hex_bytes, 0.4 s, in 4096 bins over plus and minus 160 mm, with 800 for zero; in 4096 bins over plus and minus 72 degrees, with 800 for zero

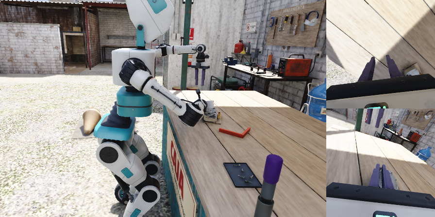R 307 417 1371, 36 28 89, 92 -22 -31, 8. L 287 313 1594, 5 100 2, 82 -3 -57, 39. Base. Camera 479, 1 31 95, 100 -3 0

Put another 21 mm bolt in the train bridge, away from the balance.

7FB805803800800800D20800800800800800800B23800800800
